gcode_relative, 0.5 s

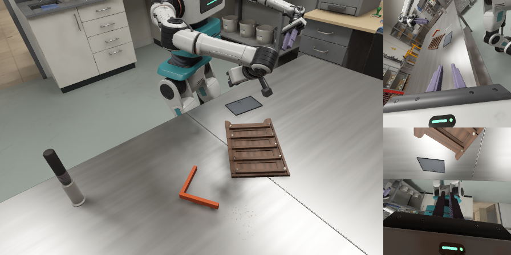R 423 -316 210, -58 47 -66, -59 -80 -5, 14. L 440 282 125, 10 -91 -40, -77 18 -61, 27. Base. Camera 798 -1084 703, -48 61 -64, 82 56 -8

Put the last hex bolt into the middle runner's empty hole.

T1 G91 G1 X-19.8 Y84.4 Z10.4 A-0.7 B-0.7 C20.2 S14.0
